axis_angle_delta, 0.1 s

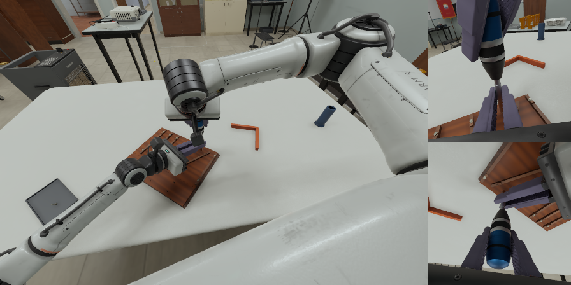R 507 -101 160, 53 -17 -83, 30 95 0, 37. L 497 -100 65, 41 -85 -34, -90 -44 -1, 11. Base. Head -20 50. Camera 142 -26 496, 60 -22 -77, -34 -94 0

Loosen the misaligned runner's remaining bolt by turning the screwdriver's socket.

right position: 0.0 0.0 0.0; rotation: -0.12 0.75 0.65 0.1; gripper: 2.7
left position: 0.0 0.1 0.0; rotation: 0.85 0.49 0.21 0.1; gripper: 2.6
base: 0.0 0.0 0.0
